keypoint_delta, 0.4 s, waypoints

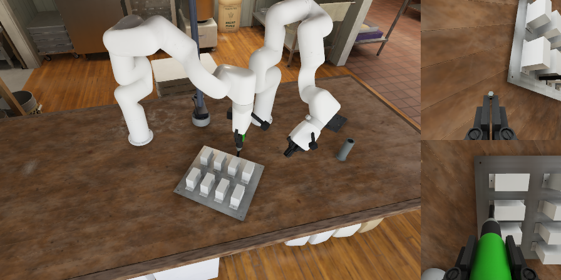R 124 672 690, 4 100 -1, -42 0 -91, 34. L 353 785 699, -60 69 -40, -79 -59 16, 2. Camera 1624, 0 71 70, 100 0 0

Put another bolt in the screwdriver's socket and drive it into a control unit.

R499506501486500468515500530 L463505442480489523469478509
